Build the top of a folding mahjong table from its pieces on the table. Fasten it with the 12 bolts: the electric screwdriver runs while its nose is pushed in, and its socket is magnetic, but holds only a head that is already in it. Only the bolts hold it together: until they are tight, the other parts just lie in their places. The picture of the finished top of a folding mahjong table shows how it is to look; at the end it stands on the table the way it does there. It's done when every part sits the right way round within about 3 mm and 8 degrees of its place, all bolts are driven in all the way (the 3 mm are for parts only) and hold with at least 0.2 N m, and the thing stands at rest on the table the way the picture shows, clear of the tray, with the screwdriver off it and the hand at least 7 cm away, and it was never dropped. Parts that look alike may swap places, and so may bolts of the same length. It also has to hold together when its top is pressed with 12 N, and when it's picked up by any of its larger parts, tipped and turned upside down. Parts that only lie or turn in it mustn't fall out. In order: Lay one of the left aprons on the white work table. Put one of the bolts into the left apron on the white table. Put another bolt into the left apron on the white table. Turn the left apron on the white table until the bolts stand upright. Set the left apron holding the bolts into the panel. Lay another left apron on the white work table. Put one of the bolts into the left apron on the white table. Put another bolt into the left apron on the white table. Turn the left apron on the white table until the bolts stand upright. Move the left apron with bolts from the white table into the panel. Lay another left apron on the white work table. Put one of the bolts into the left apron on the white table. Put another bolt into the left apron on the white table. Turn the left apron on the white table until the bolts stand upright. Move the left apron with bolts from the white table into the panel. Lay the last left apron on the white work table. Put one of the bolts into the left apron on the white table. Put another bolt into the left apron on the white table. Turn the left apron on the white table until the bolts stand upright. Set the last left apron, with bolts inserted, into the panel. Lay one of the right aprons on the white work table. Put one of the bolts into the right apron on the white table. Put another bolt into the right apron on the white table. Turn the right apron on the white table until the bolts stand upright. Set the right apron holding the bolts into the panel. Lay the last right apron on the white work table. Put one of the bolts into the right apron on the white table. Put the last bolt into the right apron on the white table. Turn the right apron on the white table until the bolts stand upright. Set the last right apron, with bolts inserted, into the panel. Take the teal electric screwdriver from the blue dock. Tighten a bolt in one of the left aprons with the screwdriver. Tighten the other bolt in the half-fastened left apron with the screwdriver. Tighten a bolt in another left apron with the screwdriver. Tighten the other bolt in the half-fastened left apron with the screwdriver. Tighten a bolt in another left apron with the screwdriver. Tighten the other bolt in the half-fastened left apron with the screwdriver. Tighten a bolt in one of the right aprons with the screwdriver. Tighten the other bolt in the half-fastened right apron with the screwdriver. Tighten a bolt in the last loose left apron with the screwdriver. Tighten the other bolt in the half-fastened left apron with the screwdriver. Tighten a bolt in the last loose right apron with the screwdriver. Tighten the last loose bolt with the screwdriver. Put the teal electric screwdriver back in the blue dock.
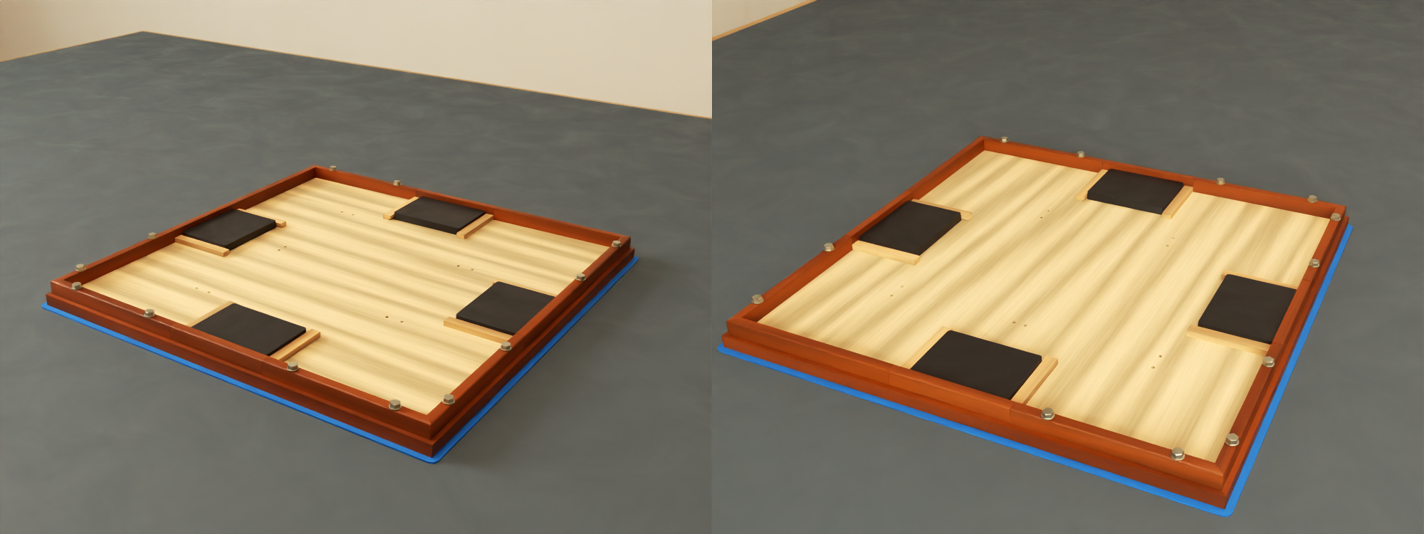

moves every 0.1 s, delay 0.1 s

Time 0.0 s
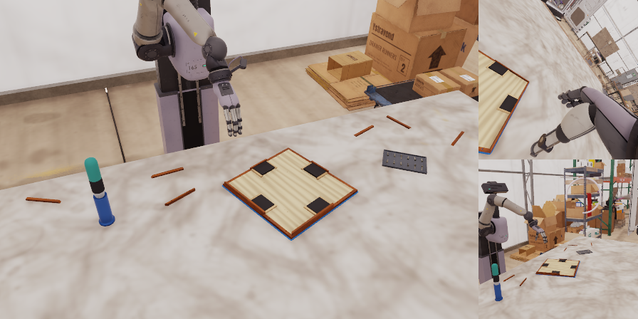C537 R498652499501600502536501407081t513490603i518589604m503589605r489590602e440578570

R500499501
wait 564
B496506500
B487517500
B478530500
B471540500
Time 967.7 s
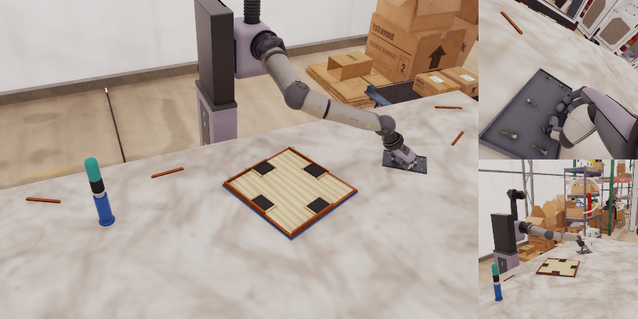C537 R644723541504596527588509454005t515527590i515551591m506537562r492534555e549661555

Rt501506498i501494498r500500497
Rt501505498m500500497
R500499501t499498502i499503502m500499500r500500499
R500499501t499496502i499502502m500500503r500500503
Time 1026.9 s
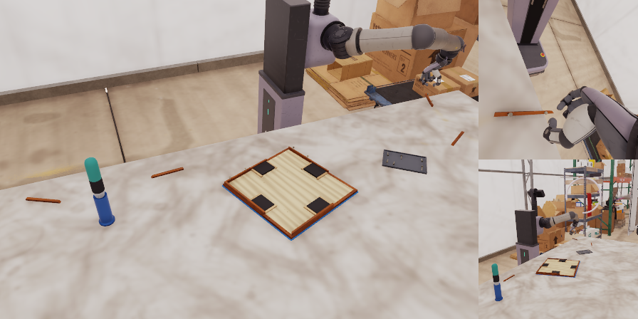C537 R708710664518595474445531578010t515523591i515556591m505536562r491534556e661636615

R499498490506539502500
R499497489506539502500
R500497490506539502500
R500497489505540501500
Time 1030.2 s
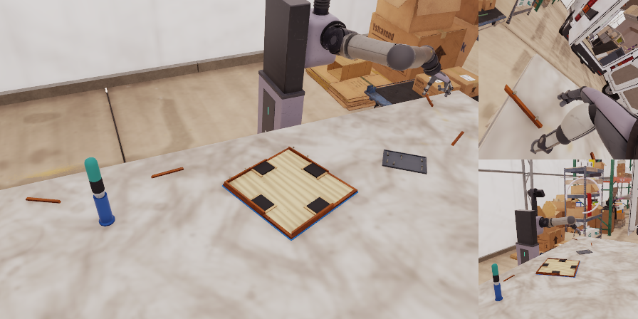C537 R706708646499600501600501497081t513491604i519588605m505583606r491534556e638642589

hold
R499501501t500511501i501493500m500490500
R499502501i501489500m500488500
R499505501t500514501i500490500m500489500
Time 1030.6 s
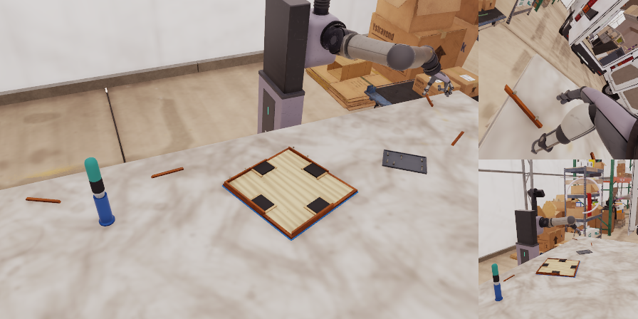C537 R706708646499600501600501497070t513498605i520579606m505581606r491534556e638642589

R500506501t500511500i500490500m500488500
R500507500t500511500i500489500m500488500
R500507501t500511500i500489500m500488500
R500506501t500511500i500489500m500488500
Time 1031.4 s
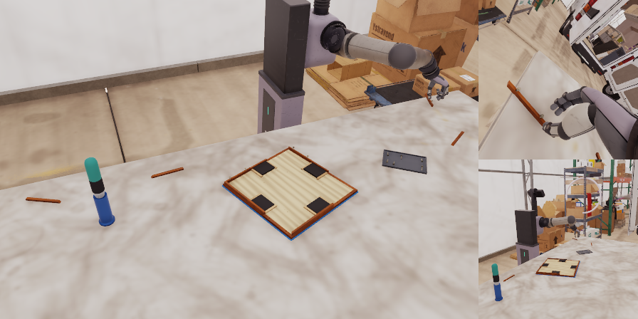C537 R706712646499600501600501497017t513523605i520553606m505553606r491534556e639642590

Rt500501499i500498499m500498499
Rt500502500m500499500
Rt500502500
hold
hold
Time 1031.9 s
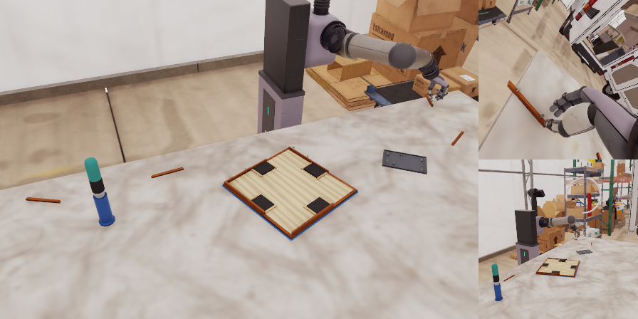C537 R707712646499600501600501497012t513527605i520551605m505552606r491534556e639642590

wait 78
R499499502
R499499505
R499499510500501500500
R498499516500502500500
R497500520
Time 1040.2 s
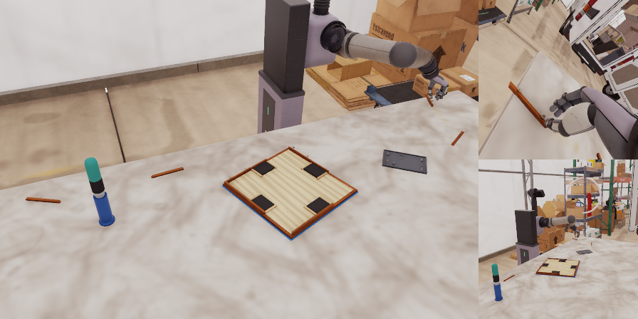C537 R706712647499600501600501497012t513527605i520551605m505552606r491534556e640640591

R497501521500502500500
R498504518
R499508514
R500510509
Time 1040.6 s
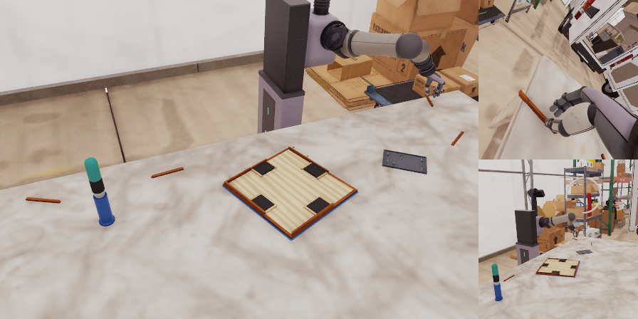C537 R705713654499600501600501494012t513527605i520551605m505552606r491534556e647635598

R500511505
R499510502
R499508501
R499505501
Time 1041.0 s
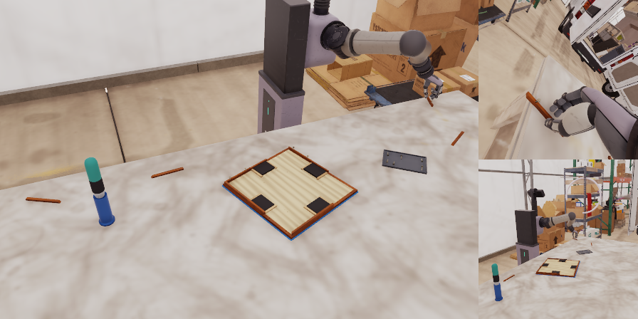C537 R705717656499600501600502494012t513527605i520551605m505552606r491534556e649635600

R500503501
hold
hold
hold
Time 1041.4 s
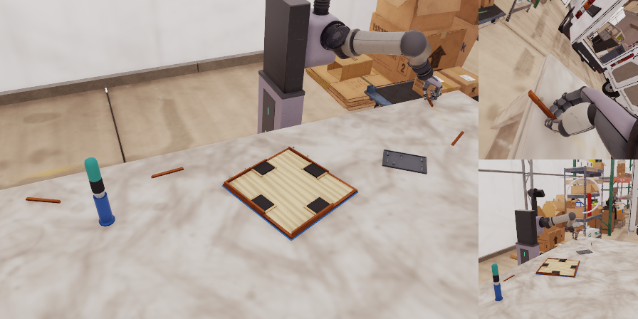C537 R705718656499600501600501494012t513527605i520551605m505552606r491534556e649635600

hold
hold
hold
hold
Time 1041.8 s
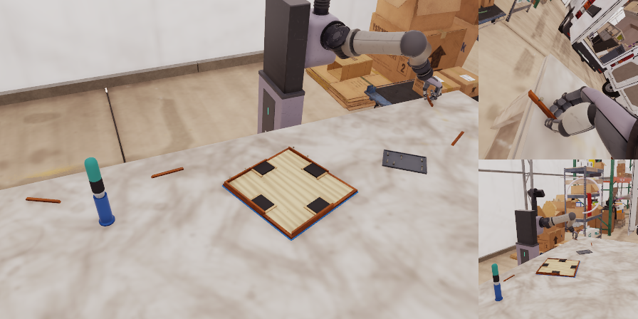C537 R705718656499600501600501494012t513527605i520551605m505552606r491534556e649635600

R499500500
R499501500
hold
hold
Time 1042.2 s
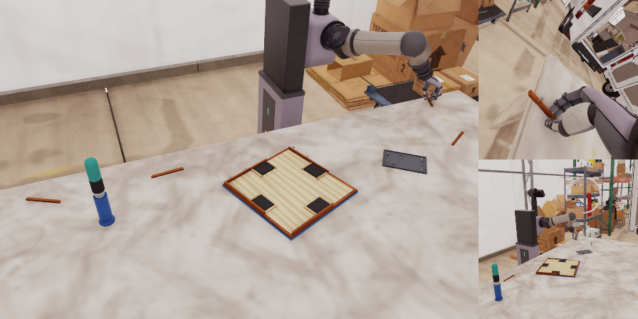C537 R705718655499600501600501494012t513527605i520551605m505552606r491534556e649635600

hold
hold
hold
hold
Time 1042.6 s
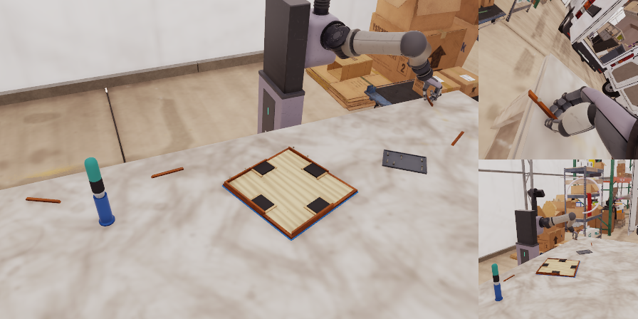C537 R705719655499600501600501494012t513527605i520551605m505552606r491534556e649635600

hold
R500500501
hold
hold
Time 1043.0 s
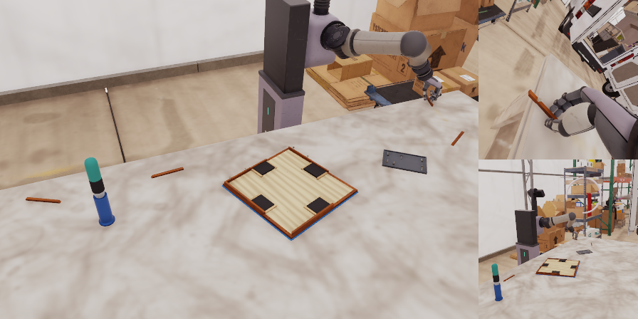C537 R705719655499600501600501494012t513527605i520551605m505552606r491534556e650635600

hold
hold
hold
hold
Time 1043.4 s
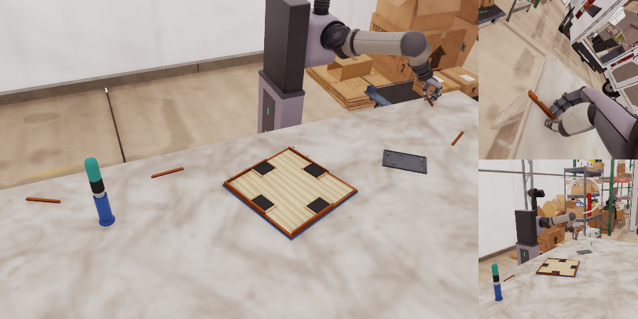C537 R706719656499600501600501494012t513527605i520551605m505552606r491534556e650635600

R499500501
R499501500
hold
hold
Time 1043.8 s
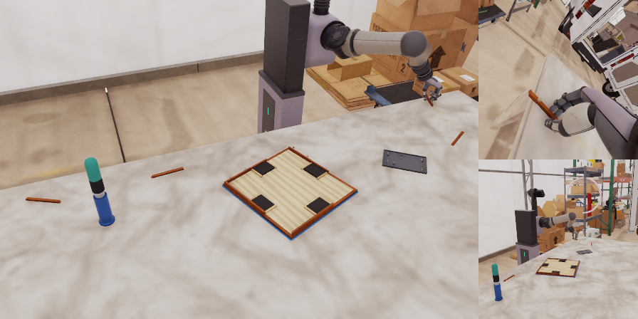C537 R705719655499600501600501494012t513527605i520551605m505552606r491534556e650635600

hold
hold
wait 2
Rt500506500i500497501m500494500
hold
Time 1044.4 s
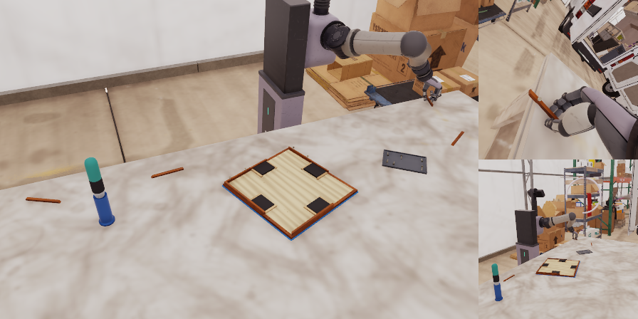C537 R705719655499600501600501494012t513527605i520551605m505552606r491534556e650636600

Rt500506500i500495500m500494499
Rt500504499i500493499m500494499
Ri500497499m500498499
Rt500508497i499497499m500496498r500500498
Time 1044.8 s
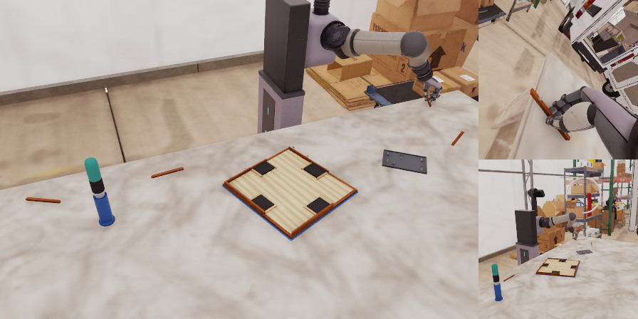C537 R705719655499600501600501494003t513531605i521547606m505546606r491534556e650636600

Rt501510497
Ri499496499r500500497
R500498501m499496498
R500496501r500500498
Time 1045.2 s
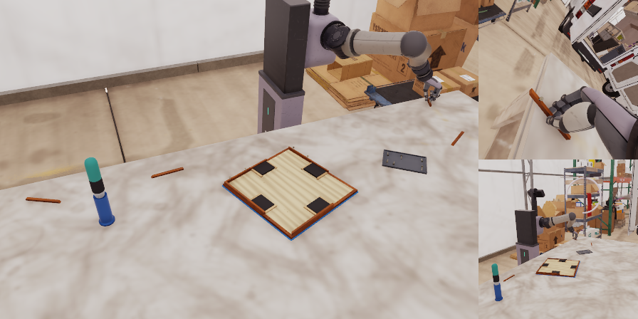C537 R705719655499600501600501494002t513532605i520548606m506546606r491534553e650635600

R500493501r500500498
R499491501i499496498m500495498r500500498
R499491501r500500498
R499493501r500501498
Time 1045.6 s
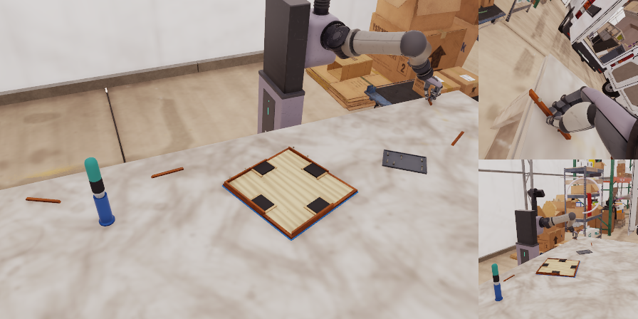C537 R705717655499600501600501494002t513532605i520547606m505546606r491534551e649635600

R500495501
Rr500501499
Rr500501499
hold
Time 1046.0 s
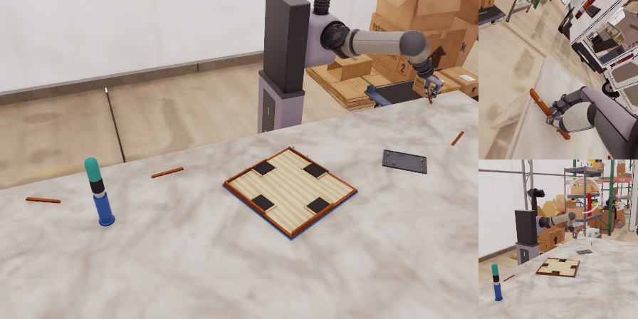C537 R705716656499600501600501494002t513532605i520547605m505546606r491535549e648634600

hold
hold
hold
hold
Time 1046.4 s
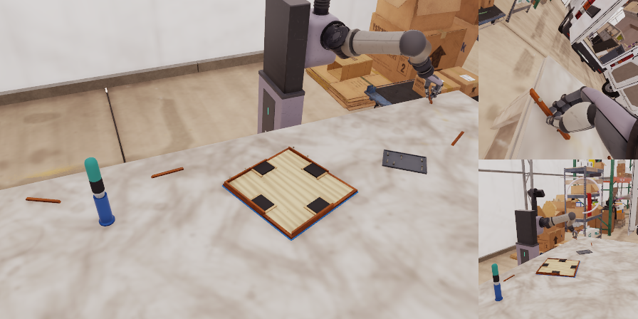C537 R706716656499600501600501494002t513532605i520547605m505546606r491536548e648634600

hold
hold
hold
hold
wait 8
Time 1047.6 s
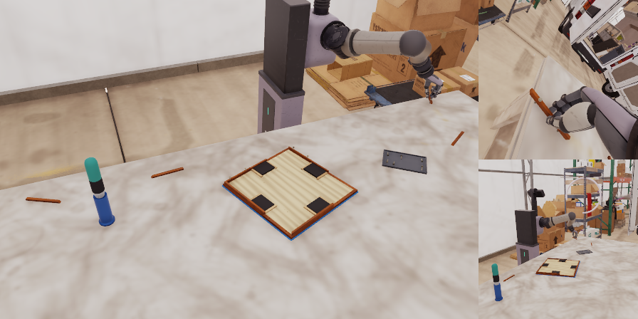C537 R706716656499600501600501494002t513532605i520547605m505546606r491536548e648634600

hold
hold
hold
hold
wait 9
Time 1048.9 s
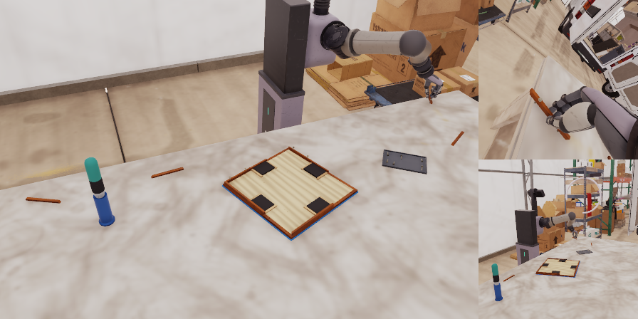C537 R706716656499600501600501494002t513532605i520547605m505546606r491536548e648634600

hold
Rm499495497
hold
hold
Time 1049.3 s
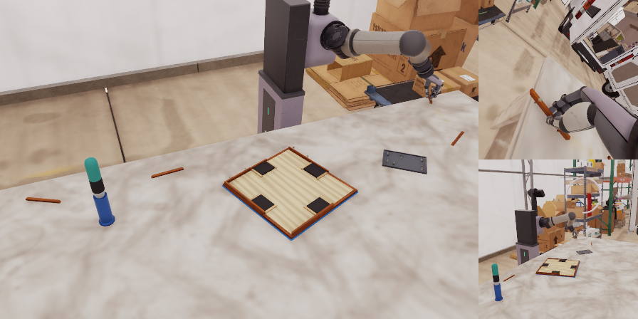C537 R706716656499600501600501494002t513532605i520547605m505546605r491536548e648634600

hold
hold
hold
hold
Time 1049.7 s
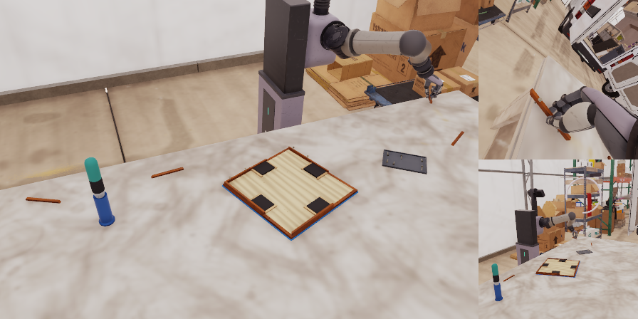C537 R706716656499600501600501494002t513532605i520547605m505546605r491536548e648634600

hold
hold
hold
hold
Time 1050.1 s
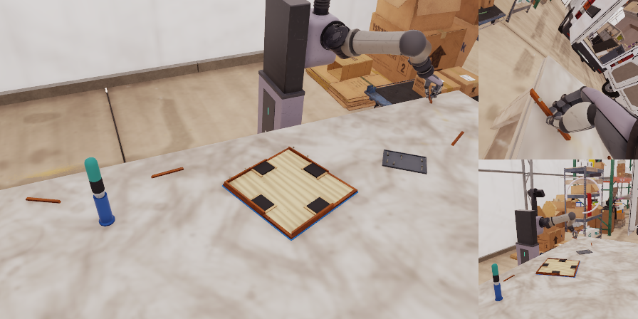C537 R706716656499600501600501494002t513532605i520547605m505546605r491536548e648634600

hold
hold
hold
hold
